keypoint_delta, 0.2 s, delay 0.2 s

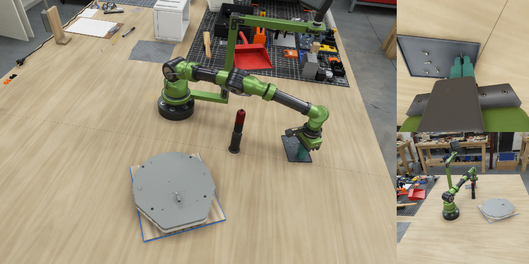R 458 880 777, 0 100 0, 30 0 -95, 6. Camera 896, 3 70 71, 100 -5 0

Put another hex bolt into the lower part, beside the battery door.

R495475491497500493494500505
